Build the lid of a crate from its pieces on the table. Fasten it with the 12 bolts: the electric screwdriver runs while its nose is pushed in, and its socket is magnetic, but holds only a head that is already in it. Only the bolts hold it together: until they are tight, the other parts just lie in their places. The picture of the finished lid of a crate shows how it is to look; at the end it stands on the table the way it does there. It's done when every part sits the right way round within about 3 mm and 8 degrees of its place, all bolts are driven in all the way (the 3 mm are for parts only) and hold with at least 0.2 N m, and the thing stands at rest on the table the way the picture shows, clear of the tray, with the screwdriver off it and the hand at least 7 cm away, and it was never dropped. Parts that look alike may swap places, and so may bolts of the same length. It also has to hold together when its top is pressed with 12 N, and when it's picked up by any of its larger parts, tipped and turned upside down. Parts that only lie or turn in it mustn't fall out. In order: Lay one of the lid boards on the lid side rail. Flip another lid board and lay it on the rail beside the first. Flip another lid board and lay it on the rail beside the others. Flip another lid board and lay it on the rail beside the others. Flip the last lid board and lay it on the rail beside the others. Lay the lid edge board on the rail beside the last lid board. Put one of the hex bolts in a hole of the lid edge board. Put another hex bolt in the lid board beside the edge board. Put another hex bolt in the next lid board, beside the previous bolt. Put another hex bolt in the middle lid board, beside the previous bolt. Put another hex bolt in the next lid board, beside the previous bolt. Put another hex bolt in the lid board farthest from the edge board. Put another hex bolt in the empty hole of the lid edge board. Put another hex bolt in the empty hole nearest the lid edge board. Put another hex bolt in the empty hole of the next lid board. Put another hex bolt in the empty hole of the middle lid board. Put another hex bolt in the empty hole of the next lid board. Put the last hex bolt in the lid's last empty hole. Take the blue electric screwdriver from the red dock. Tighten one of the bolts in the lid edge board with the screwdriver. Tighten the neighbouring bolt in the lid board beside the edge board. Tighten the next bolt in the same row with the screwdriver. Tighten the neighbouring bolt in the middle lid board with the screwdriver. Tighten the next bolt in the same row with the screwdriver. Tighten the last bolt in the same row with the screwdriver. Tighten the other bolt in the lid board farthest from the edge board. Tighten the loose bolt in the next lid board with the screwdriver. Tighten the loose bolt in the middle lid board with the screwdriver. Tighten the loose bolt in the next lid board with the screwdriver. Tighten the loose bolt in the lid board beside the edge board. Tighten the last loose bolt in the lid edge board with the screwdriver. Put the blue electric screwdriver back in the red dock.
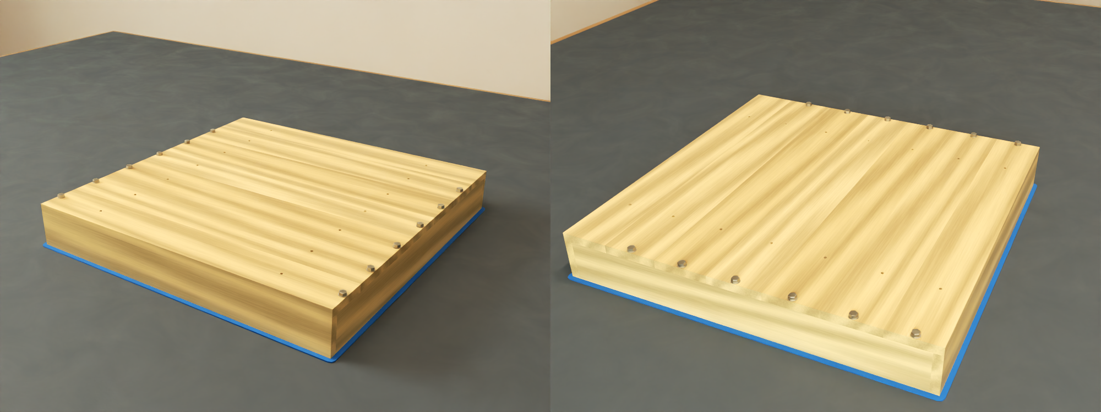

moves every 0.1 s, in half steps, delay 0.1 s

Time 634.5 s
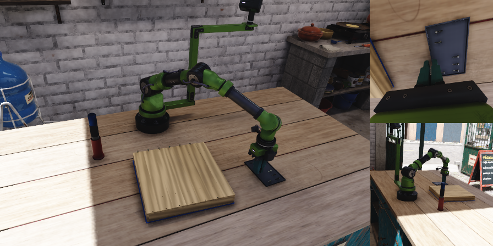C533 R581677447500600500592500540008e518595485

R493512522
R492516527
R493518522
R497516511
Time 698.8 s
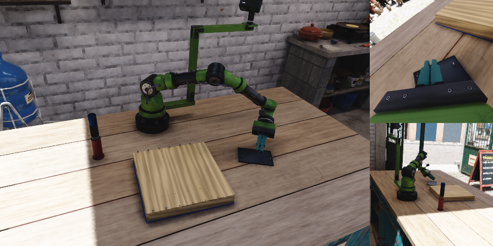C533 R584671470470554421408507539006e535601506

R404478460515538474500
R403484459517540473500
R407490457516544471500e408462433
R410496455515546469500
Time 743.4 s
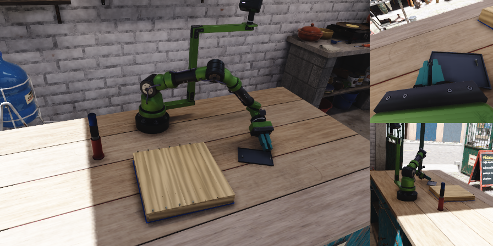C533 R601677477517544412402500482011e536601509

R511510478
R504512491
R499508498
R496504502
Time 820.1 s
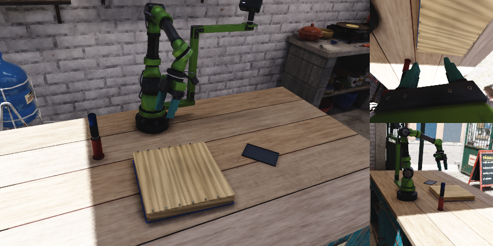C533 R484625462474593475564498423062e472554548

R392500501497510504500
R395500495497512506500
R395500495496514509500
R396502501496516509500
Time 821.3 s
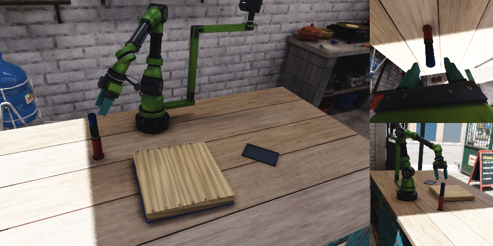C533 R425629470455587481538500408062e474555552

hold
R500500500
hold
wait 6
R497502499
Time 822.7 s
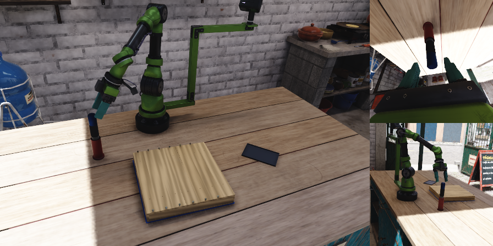C533 R422633470454587481538500407062e473554549

R467558486
R473554487
R479544491500500500489
R483532493
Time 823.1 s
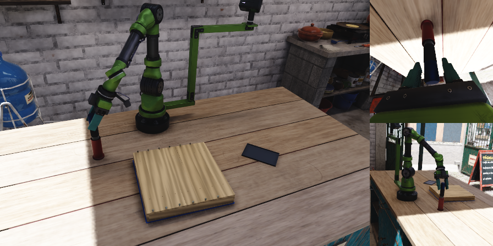C533 R415645467454587482537501407048e469553537

R488518495
R495510498
R497504499
hold
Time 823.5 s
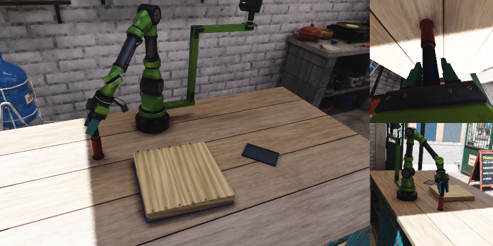C533 R413649466454587482537501407048e467553532

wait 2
R500500500500500500460
R500500500500500500460
R500500500500500500460
R500500500500500500460
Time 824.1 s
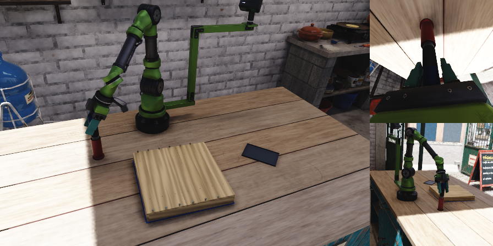C533 R413649466454587482537501407038e467553532

R500500500500500500464
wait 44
R500498500
R500486500
R500470500
R500444500
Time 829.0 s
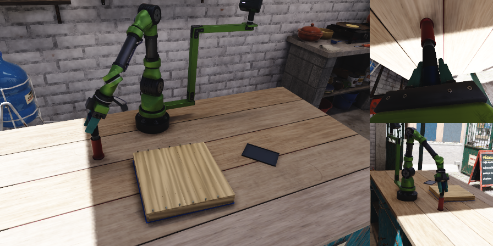C533 R413647466454587482537501407036e468553533

R501422502
R502410499
R502414495500498500500
R505430479500490500500
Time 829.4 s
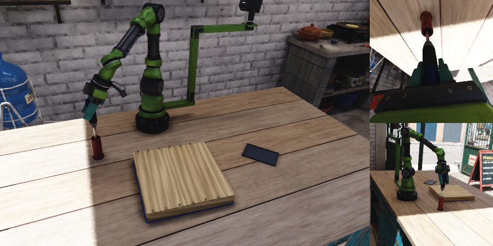C533 R413631466454587482538501407036e471553541

R512452459501480497500
R531476438503466496500
R551496425504458495500
R571504424504458495500
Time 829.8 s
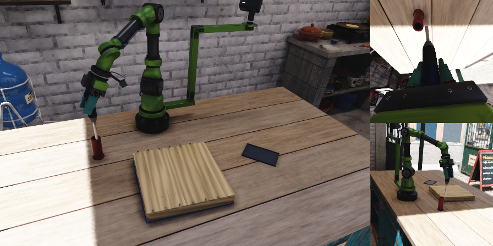C533 R420622454461588474558501419036e469553539

R582506429503460496500
R582506429501458497500
R575508424501456497500
R570510419501456497500
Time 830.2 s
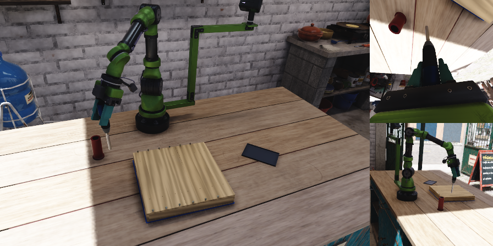C533 R435624440472590466578501438036e468553534

R569508418501454497500
R571506417499452498500
R571506417497452499500
R569506418497454499500
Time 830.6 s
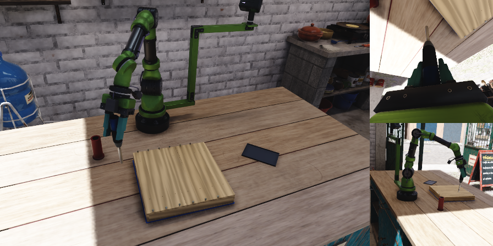C533 R450626422486590459595500468036e467554522

R569506420497454499500
R568506419496454500500
R569506418496454500500e486526431
R570506419495454498500
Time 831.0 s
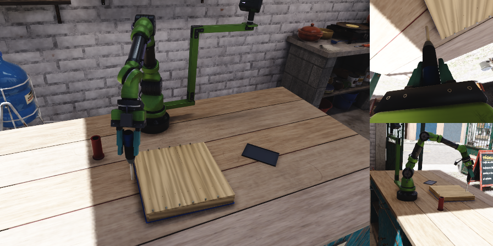C533 R466628404502589455600500503036e467557507

R565506422493456499500
R557512433493462499500
R545516449493470499500
R525518471496482500500
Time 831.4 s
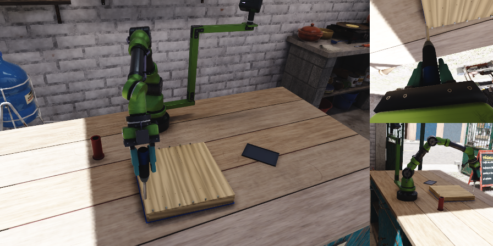C533 R480630388516588454594500533036e464565492

R507514487
R501508497
hold
hold
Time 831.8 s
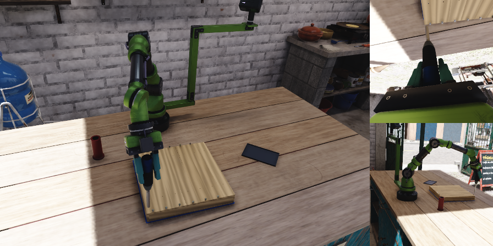C533 R482633386518587454592501538036e463568488

hold
hold
hold
R500498500
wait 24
R503500501
R511506503
R517512507
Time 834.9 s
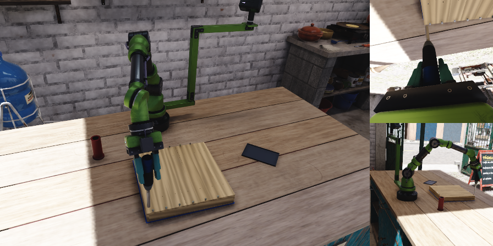C533 R482634386518587454592501538036e463568488

R514514506499500498500
R508514502
R503512501
R501512502
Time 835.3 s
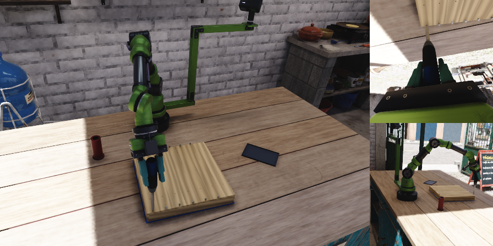C533 R485637387519586454592500538036e464567488

R500512500
R500512500
R500514500
R500514500
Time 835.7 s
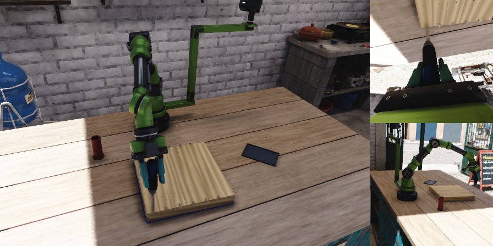C533 R485638387519586453592500538036e464568488

hold
hold
hold
hold
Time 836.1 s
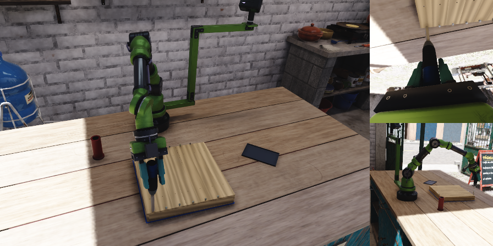C533 R485639387519587454592500538036e464568487

hold
R500512500
R500514500
R500514500
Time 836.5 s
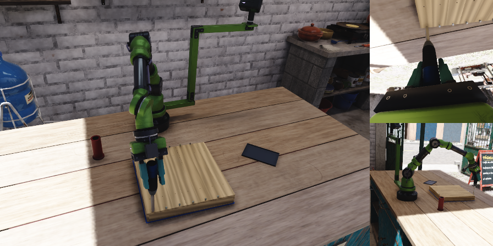C533 R485639387519587454592500538036e464568487

hold
hold
R500512500
hold
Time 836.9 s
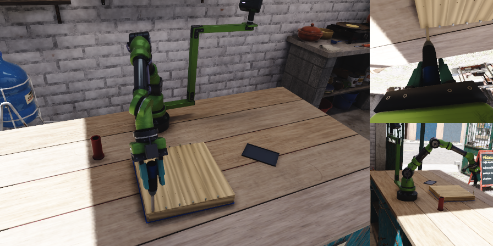C533 R485639387519587454592500538036e464568487

hold
R500512500
hold
hold
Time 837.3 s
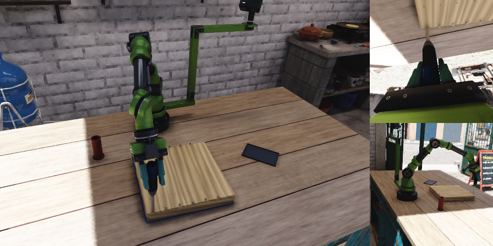C533 R485640386519587454592500538036e464568487

hold
R500512500
hold
hold
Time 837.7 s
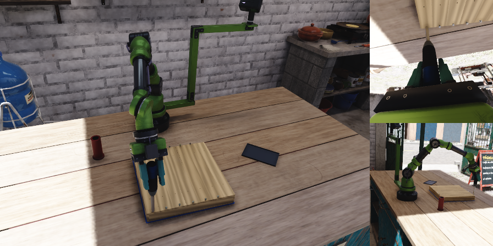C533 R485640386519587454592500538036e464568487

R500512500
hold
hold
R501512502
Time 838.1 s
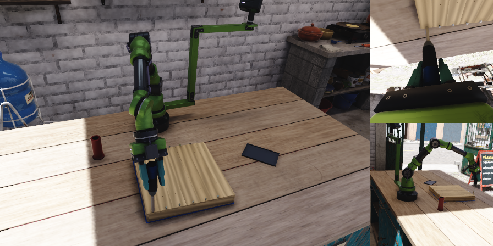C533 R485640386519587454592500538036e464568487

hold
hold
R500512500
hold
